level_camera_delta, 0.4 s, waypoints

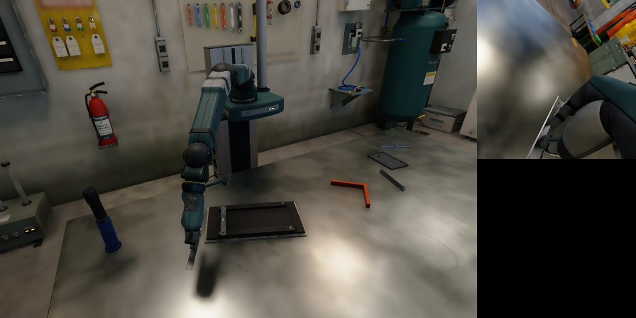R -147 521 512, -13 99 -3, -5 -3 -100, 5, tips 16 33 124, 16 61 125, 7 45 63. Base. Camera 600, -2 47 88, 100 5 0

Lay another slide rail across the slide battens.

R603497617501494494495t501509498i501492498m500500500 B500500500
